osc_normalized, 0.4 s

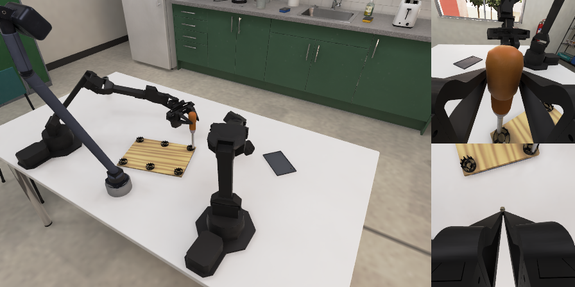R 297 -295 873, -4 43 -90, 100 8 0, 2. L 364 -132 935, -22 -96 -17, -97 22 1, 37. Camera -491 -757 1633, 68 40 -62, 52 -86 0

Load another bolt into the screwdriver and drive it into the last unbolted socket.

[0.000, 0.000, 0.000, 0.000, 0.000, 0.000, 1.00, 0.005, 0.005, -0.007, -0.011, 0.011, 0.009, 0.04]
